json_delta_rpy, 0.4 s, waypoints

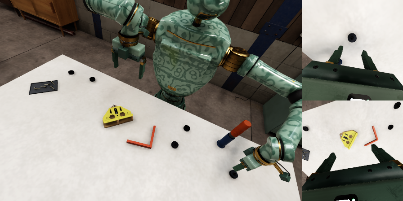R 448 -158 343, 0 0 -100, 1 100 0, 110. L 462 459 98, -1 0 -100, 74 -67 -1, 58. Base. Camera 852 91 711, -63 -19 -75, -44 89 14

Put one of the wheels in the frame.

{"right": {"position": {"x": 0.1, "y": -0.2, "z": -0.1}}, "left": {"position": {"x": 4.0, "y": 17.7, "z": -44.1}, "rotation": {"roll": -0.1, "pitch": -0.4, "yaw": 3.9}}}
